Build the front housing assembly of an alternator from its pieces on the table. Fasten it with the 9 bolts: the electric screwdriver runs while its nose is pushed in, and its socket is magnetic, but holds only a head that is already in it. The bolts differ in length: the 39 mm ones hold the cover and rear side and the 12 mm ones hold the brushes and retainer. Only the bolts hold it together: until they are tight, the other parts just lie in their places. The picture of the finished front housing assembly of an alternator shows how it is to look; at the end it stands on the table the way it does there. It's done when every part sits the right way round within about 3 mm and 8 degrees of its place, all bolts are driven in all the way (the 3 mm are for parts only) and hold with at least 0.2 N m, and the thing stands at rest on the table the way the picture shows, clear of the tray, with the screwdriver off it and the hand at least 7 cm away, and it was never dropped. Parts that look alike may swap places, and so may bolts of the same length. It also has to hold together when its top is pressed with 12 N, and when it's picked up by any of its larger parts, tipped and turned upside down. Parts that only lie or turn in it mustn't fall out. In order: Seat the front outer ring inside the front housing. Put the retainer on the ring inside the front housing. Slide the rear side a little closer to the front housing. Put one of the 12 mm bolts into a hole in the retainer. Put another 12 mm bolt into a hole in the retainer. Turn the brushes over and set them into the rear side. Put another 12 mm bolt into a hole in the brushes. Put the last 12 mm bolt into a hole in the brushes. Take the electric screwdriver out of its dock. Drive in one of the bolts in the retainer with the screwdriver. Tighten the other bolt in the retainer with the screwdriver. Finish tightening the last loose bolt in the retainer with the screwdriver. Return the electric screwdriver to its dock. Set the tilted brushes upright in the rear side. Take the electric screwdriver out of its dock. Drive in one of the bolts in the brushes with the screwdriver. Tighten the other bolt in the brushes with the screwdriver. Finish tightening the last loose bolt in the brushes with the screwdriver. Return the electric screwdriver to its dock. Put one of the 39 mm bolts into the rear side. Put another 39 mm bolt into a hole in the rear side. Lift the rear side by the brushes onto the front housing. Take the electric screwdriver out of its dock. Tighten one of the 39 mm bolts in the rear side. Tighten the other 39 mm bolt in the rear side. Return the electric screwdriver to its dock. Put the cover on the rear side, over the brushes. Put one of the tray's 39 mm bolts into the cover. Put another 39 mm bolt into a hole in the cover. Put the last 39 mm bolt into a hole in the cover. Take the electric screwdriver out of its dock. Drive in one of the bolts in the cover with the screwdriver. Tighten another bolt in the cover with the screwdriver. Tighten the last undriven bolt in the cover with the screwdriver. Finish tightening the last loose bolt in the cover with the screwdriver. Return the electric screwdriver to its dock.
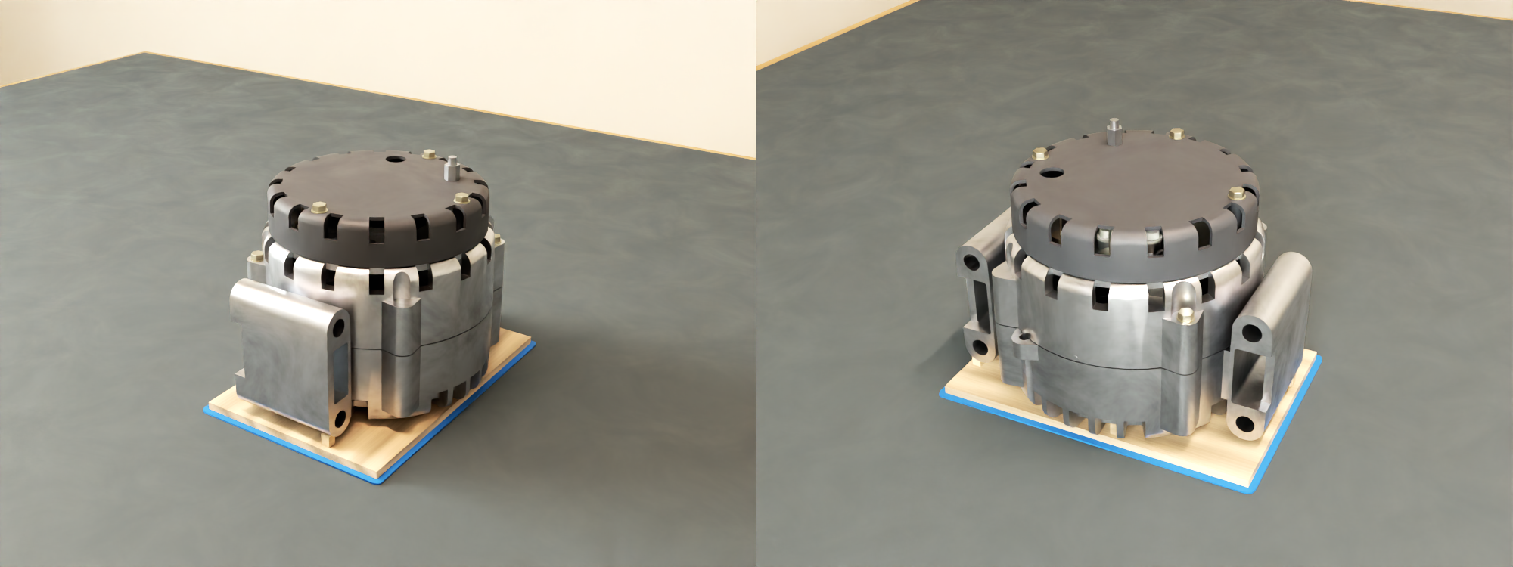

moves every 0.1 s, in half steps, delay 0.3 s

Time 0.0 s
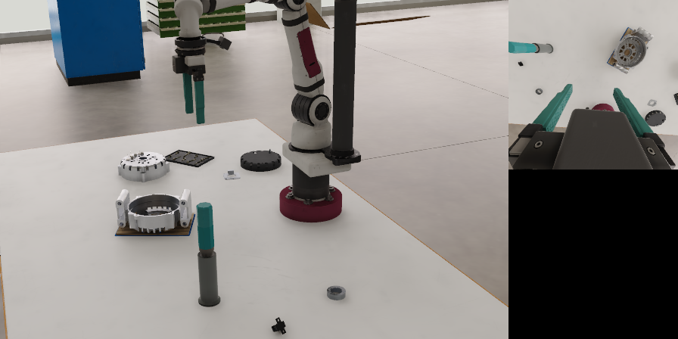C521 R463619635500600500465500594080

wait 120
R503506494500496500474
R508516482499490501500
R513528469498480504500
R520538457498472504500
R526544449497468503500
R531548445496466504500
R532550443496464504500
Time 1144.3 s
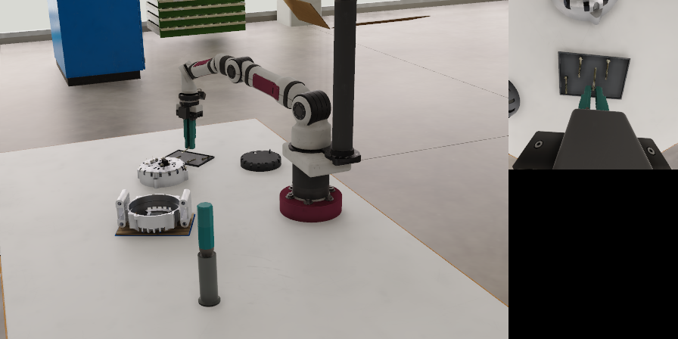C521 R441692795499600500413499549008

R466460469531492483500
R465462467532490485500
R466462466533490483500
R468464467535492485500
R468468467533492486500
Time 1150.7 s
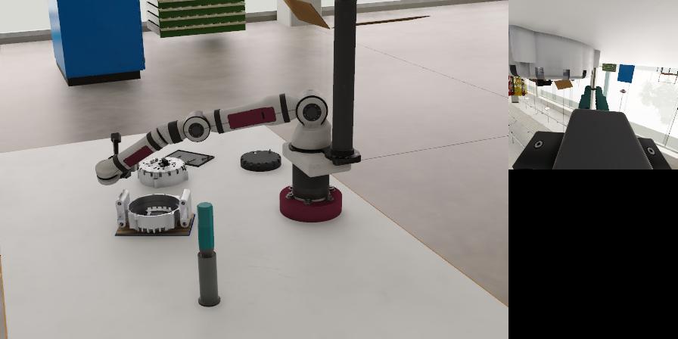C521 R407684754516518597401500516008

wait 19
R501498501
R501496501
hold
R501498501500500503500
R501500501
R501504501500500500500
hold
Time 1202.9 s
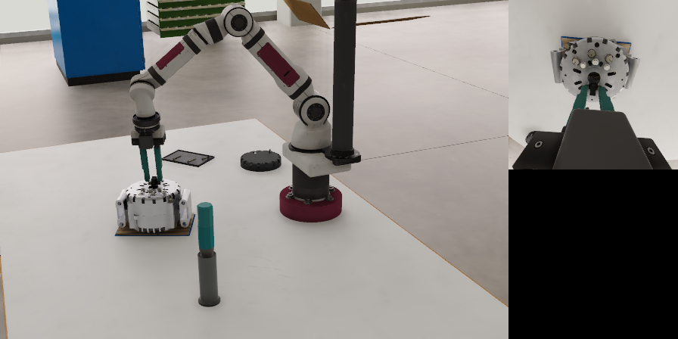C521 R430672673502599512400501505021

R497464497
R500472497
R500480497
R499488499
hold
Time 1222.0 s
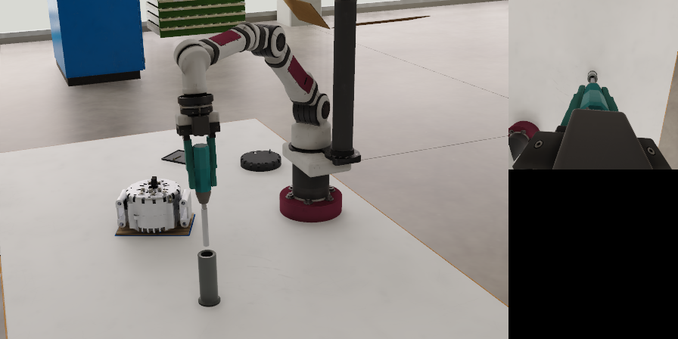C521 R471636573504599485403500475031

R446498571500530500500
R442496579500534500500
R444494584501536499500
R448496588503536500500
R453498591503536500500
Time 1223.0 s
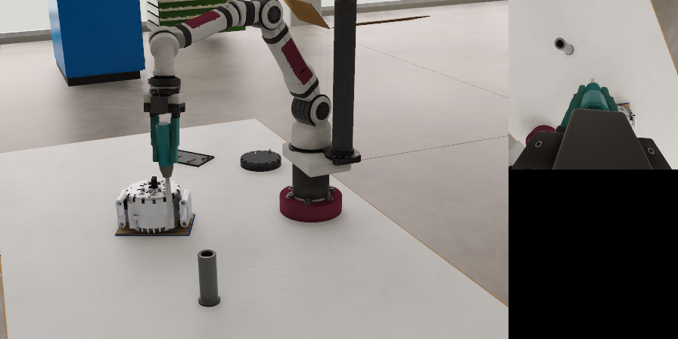C521 R446635613495599484405501533031

R484494593501538499500
R487496593501538499500
R492500589503536500500
R496504579503532500500
R500508565501528499500
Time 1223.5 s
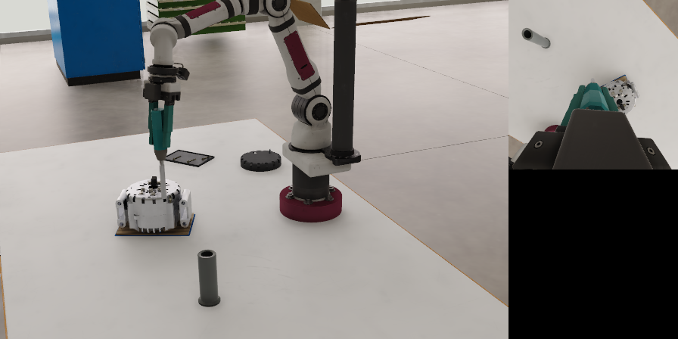C521 R441635638490598486422501563031

R501520540501516499500
R499528517503506500500
R498520504
hold
hold
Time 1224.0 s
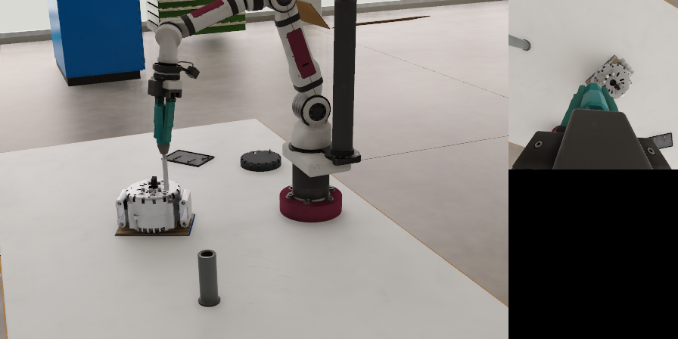C521 R440639652487599489436500577031

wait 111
R504500502
R506502503
R507504505
R508504506
R507506505
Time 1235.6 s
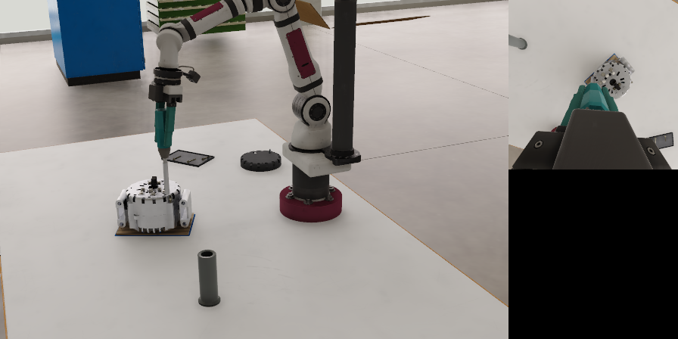C521 R441641653487599489436500577031

R503508503
R501510501
R501510501
R499506501
R499502501
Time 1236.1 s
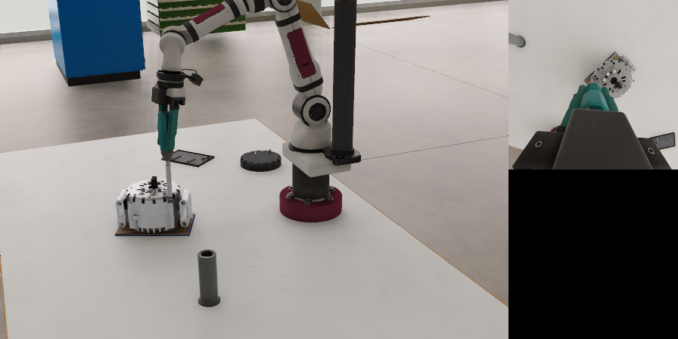C521 R442643654487599489436500577031

R499504501
R499506501
R499506501
R501506501
R501508499
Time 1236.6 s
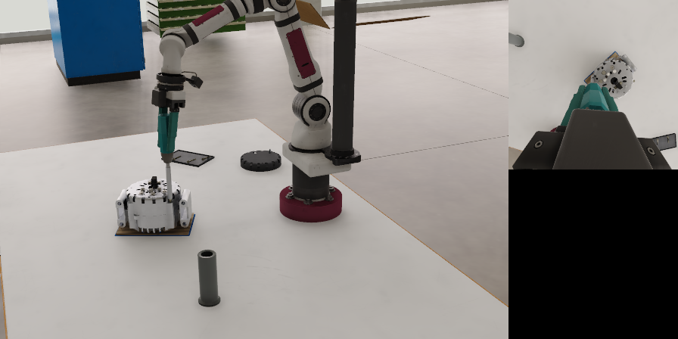C521 R442644654487599489436500577031

R501510499
R500510500
R500506500
R500506500
R500506500500500500500
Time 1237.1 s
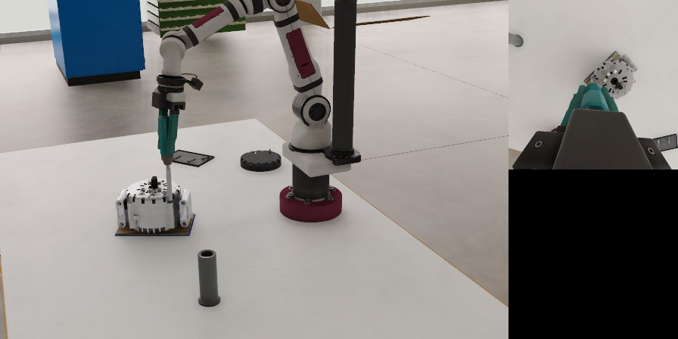C521 R442646654487599489436500577031

R500506500
hold
hold
hold
hold
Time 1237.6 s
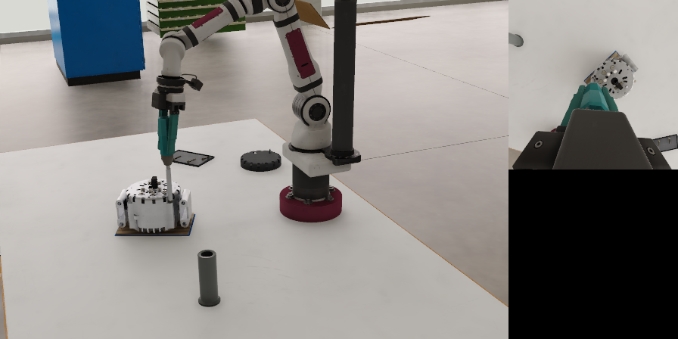C521 R442646654487599489436500577031

hold
R500506500
R500508500
R500510500
hold
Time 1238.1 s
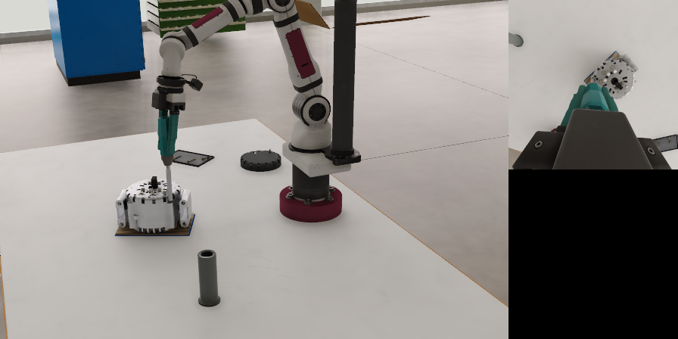C521 R442646654487599489436500577031

R501508499
R501510499
hold
R501510501
hold
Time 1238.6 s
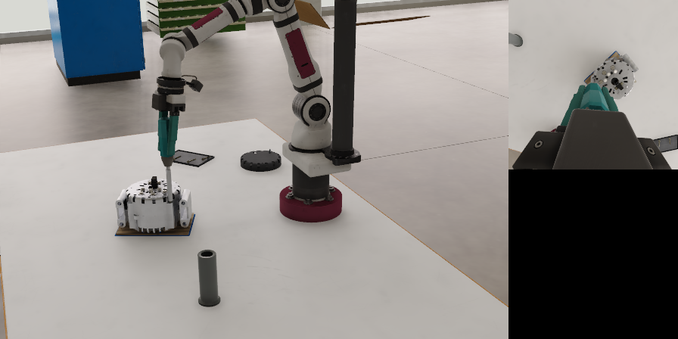C521 R442647654487599489436500577031

R500510500
hold
R500512500
hold
hold
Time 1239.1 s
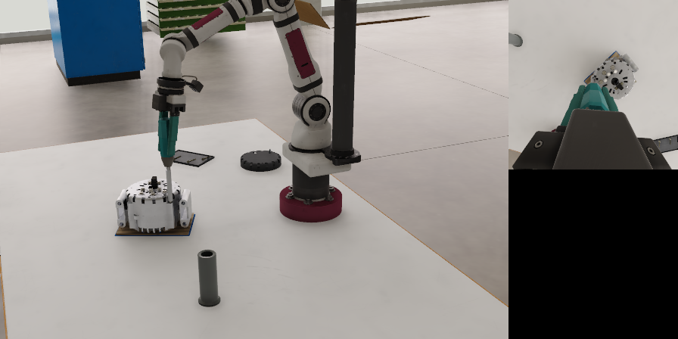C521 R442647654487599489436500577031

hold
hold
hold
hold
R500512500
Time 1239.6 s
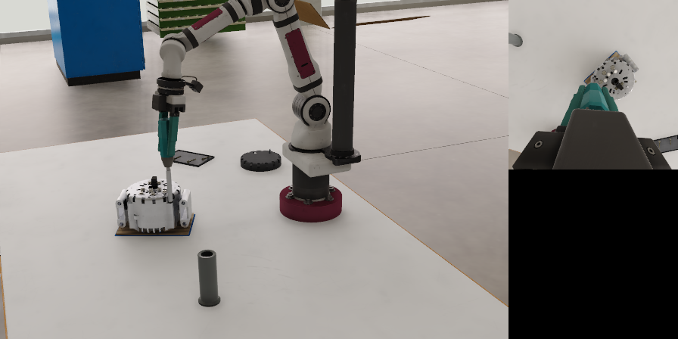C521 R442647654487599489437500577031

hold
hold
hold
hold
R501512499
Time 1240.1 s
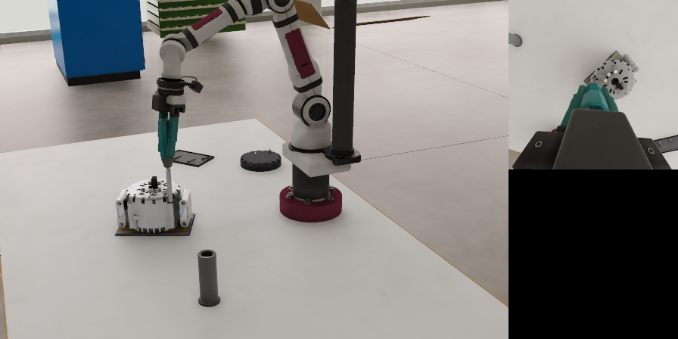C521 R442647654487599489437501577031

hold
hold
hold
hold
R500512500
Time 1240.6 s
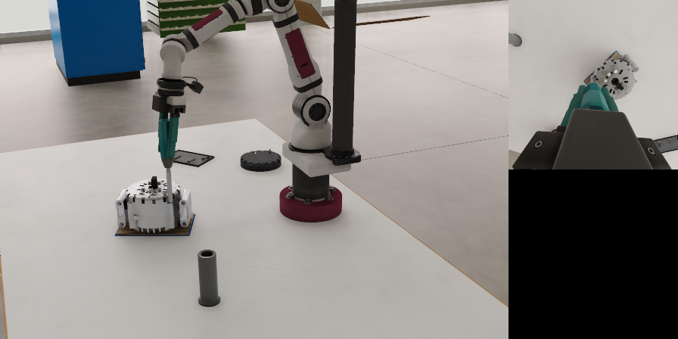C521 R442647654487599489436500577031

hold
hold
hold
hold
hold
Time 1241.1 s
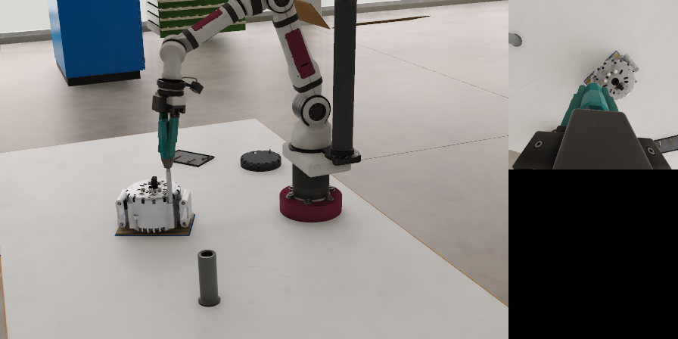C521 R442648654487599489437500577031

hold
hold
hold
R501512501
hold
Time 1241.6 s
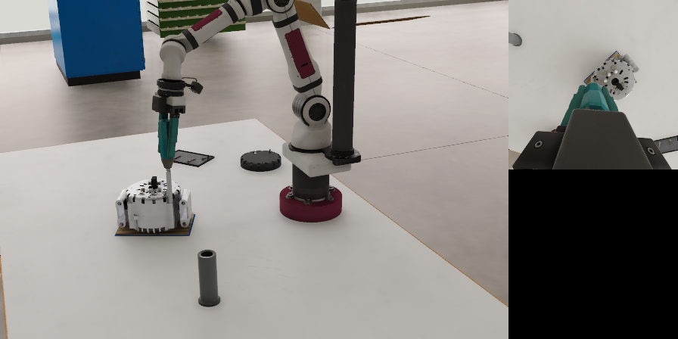C521 R442648654487599489436500577031

hold
hold
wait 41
R500510500
R503490500
R503458500
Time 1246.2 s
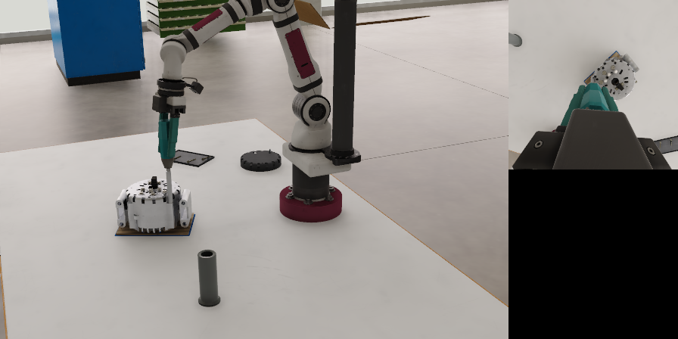C521 R442648654487599489437500577031

R498440504
R490434509
R469444523500498500500
R446456538
R432472551500496500500
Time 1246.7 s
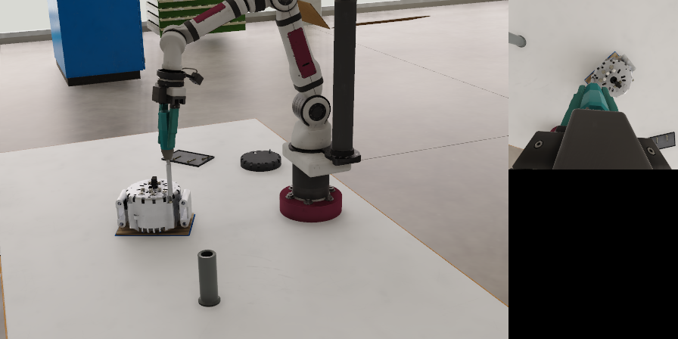C521 R442639655487599489436500577031

R428488557
R430502563501496501500
R437516568
R449526560500498503500
R462532548500498503500
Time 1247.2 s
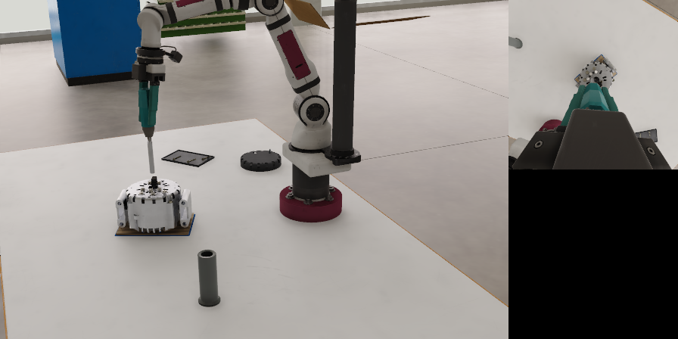C521 R426631667489599488434501575031

R477534529
R491532511
R499520501
R500506500
hold
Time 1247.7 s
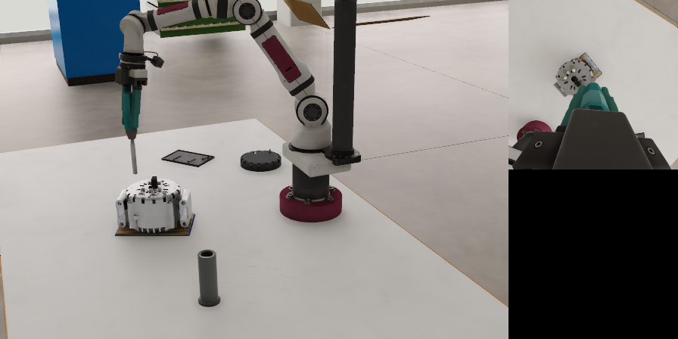C521 R416640680488599488433501574031

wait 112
R501500501
R503500506
R505500509
R505502509
R504504507501498499500
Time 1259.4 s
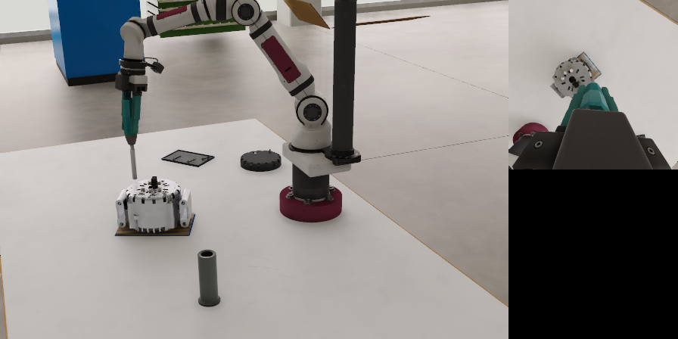C521 R416641680488599488433501574031

R503506503
R500508500
R499508499
R500504497
R501502499
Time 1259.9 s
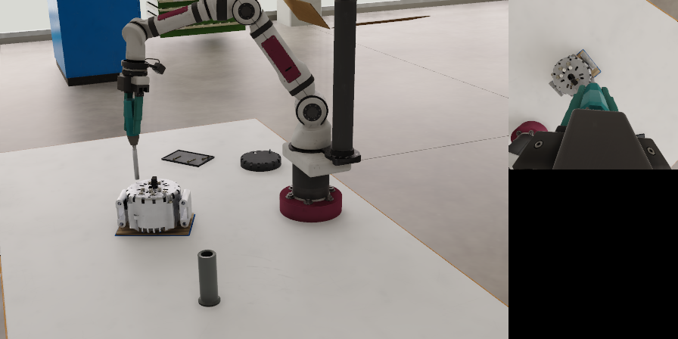C521 R417642682488599489432500573031

R501502499
R500504500
R500504500
R500504500
R501506499
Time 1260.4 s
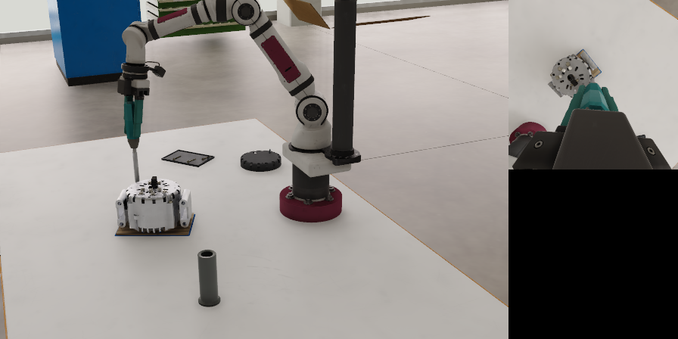C521 R417644681488599489432500573031

R500506500
R500506500
R500508500
hold
R499504501
